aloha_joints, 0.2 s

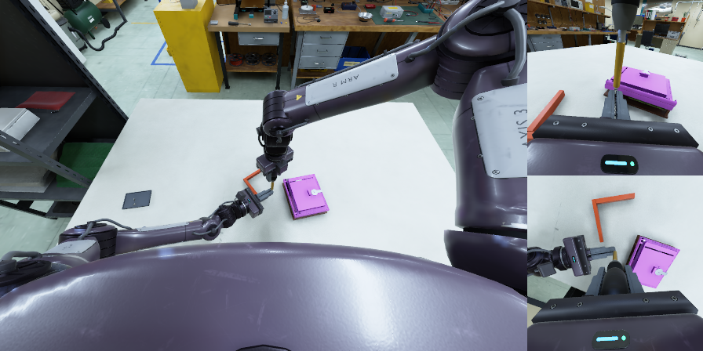R joints 109 11 -125 102 -56 13 -36, 434 -35 216, -1 -1 -100, 57 -82 0, 34. L joints 25 37 -90 86 26 13 -139, 429 -25 80, 56 -80 -20, -82 -57 0, 2. Torso joints 824. Base. Head 0 60. Camera 122 1 758, 50 0 -87, 0 -100 0
[0.432, 0.652, -1.573, 1.496, 0.455, 0.222, -2.429, 0.02, 1.909, 0.192, -2.190, 1.775, -0.977, 0.232, -0.631, 0.31, 0.824, 0.000, 0.000, 0.000, 0.000, 1.048]

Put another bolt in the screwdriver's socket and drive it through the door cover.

[0.432, 0.652, -1.574, 1.496, 0.455, 0.222, -2.430, 0.00, 1.902, 0.188, -2.193, 1.768, -0.974, 0.229, -0.633, 0.00, 0.824, 0.000, 0.000, 0.000, 0.000, 1.049]
